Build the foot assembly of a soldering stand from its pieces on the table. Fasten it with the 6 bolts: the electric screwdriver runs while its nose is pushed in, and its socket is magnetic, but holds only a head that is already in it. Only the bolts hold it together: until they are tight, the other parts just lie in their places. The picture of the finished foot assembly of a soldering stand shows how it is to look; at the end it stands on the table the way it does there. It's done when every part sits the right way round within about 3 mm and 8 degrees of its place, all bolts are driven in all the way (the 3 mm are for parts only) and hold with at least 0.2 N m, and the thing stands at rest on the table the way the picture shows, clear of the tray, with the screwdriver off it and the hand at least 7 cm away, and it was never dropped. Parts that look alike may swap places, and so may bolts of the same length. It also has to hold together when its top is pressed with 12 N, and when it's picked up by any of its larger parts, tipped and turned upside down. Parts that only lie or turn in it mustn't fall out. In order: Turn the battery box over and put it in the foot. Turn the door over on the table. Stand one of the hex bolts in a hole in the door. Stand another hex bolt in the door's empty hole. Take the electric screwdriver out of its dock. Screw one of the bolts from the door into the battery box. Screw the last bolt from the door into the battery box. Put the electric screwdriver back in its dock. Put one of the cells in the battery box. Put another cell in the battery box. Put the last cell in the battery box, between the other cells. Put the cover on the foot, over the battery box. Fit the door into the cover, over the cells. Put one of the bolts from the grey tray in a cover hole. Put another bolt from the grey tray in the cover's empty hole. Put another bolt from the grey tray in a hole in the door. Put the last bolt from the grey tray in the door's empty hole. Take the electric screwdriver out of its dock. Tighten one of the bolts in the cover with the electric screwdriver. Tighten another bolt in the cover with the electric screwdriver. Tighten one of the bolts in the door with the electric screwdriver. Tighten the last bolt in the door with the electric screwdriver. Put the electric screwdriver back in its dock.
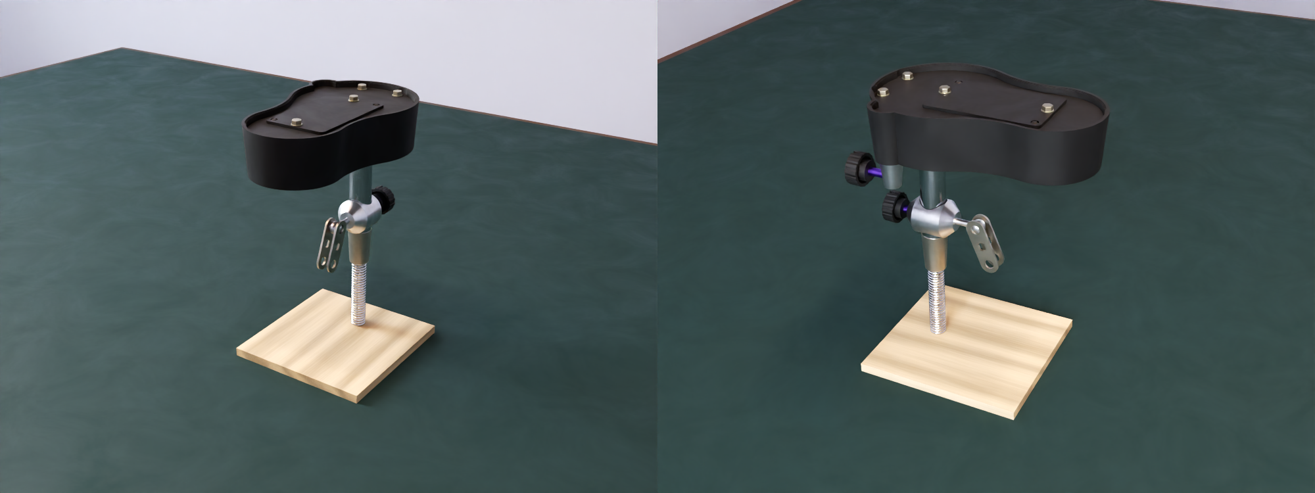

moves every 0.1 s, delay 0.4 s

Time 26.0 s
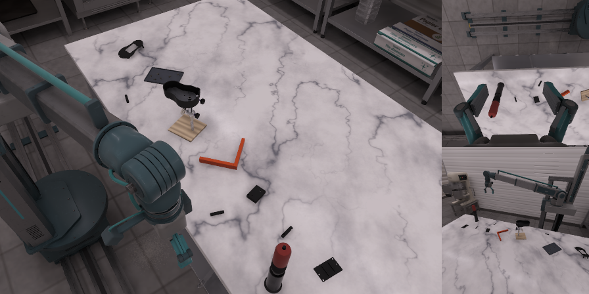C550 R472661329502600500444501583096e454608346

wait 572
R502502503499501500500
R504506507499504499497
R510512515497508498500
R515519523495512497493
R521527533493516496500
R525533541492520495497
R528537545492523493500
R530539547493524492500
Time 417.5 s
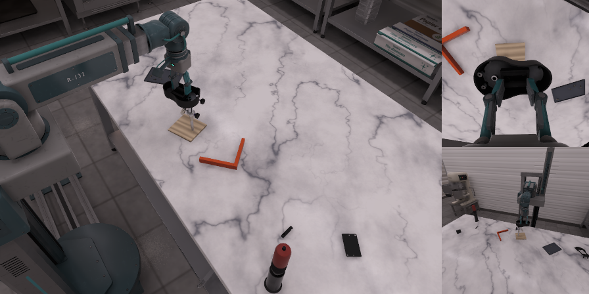C550 R463695485502600502418501557042e442637469

hold
hold
hold
hold
hold
hold
hold
R500500500500500500515
R500500500500500500505
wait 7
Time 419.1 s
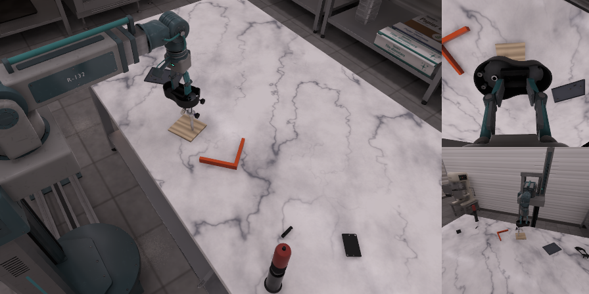C550 R463695485502600502417501556046e442637469

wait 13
R500498500
R500495500
R500490500
R500486501500502500500
R501486502500509500500
R501488503500519501500
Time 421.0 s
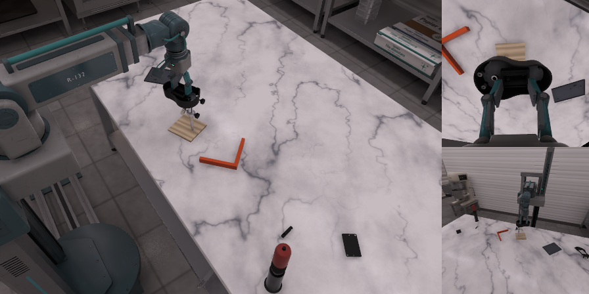C550 R463695485502600502417501556047e442636469

R502492504500531501500
R503495505500540501500
R504498506500546501500
R504499506500548501500
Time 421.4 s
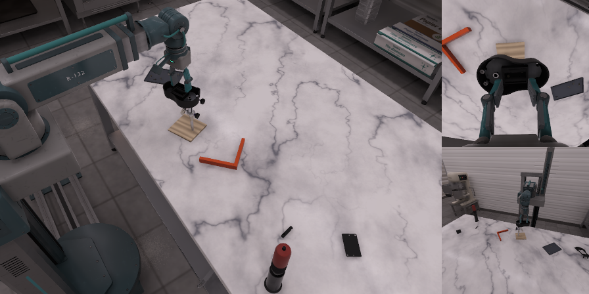C550 R463691486502600502420501560047e442633469

R504500507500549501500
R504501507500550501500
R504501507500550501500
R505501507499550500500
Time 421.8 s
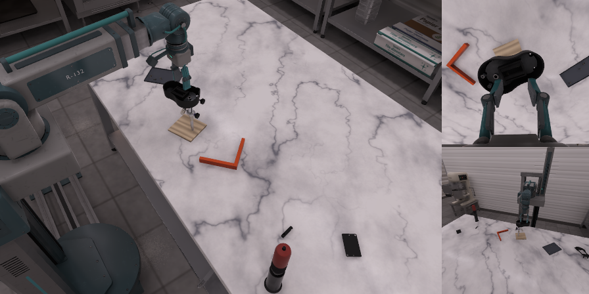C550 R464690487502600501450500587047e444632471

R505500507499549500500
R504501507499548500500
R504503505500540500500
R503507504500529500500
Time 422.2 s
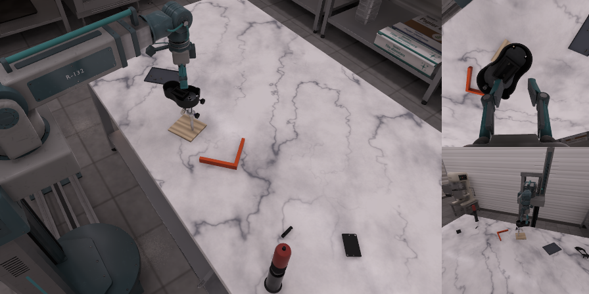C550 R465690489501600500507500600047e445632473

R502511502500517500500
R501513502
R500511501
R500508500
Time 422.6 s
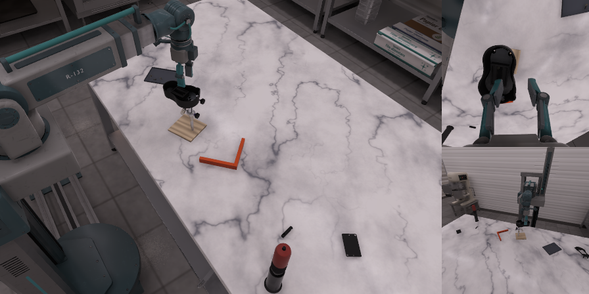C550 R466690491501600499546501589047e447633475

hold
hold
hold
hold
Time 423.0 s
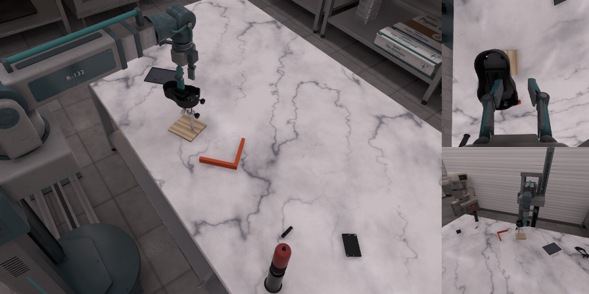C550 R466694491501600499556501583047e447636476

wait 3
R500501500
R500503500
R500505500
R500505500
R500504500
hold
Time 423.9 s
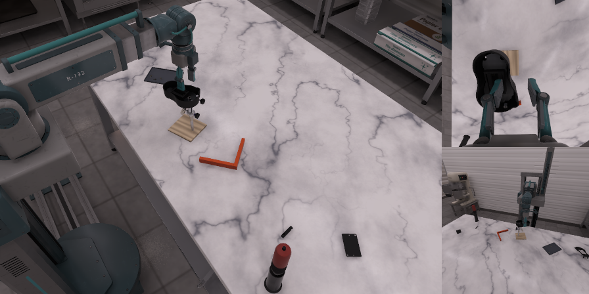C550 R466695491501600499556501583047e447636476

R500500500
hold
hold
hold
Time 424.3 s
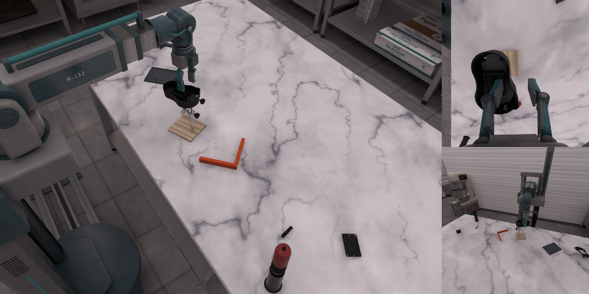C550 R466696491501600498556501583047e447637476

hold
hold
hold
hold
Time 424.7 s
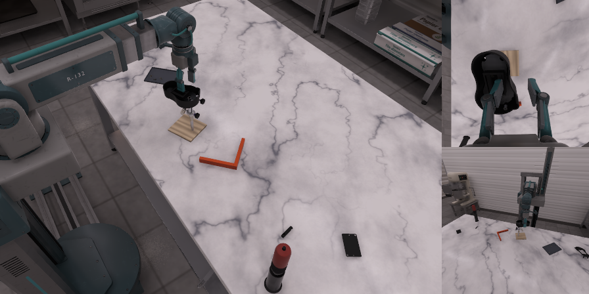C550 R466696491501600498556501583047e447637476

hold
R500501500
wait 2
R500501499
R499501499
hold
